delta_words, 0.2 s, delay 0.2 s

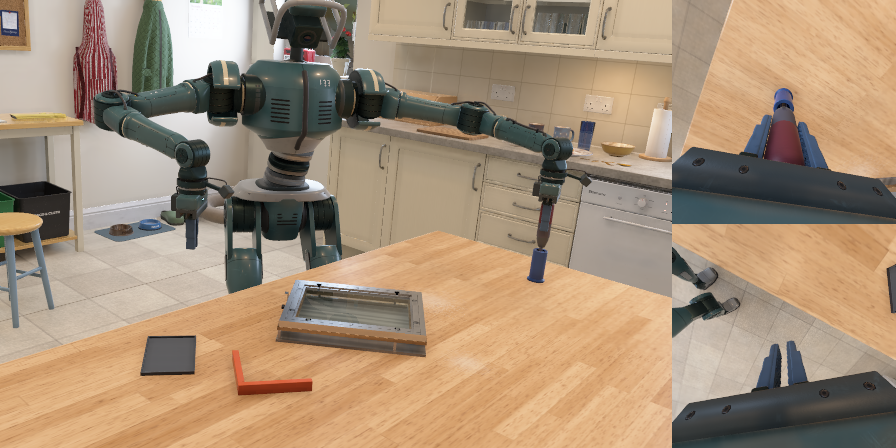R -300 483 1438, 0 100 0, -3 0 -100, 10. L 605 453 1707, 1 100 -1, -40 0 -92, 35. Base. Camera 614, 2 28 96, 100 -7 0

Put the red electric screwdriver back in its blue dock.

R right 0 open 1 L left 1 down 14 tipaway 0 close 34 B500500500
